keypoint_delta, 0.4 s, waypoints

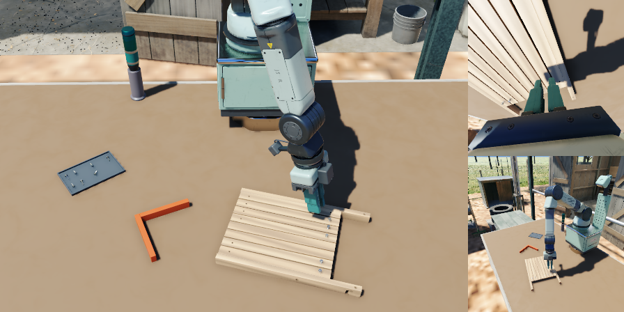R 182 850 777, 21 97 -12, 50 0 87, 13. Camera 915, 0 67 74, 100 0 0

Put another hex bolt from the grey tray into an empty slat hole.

R394474520425506547432507542
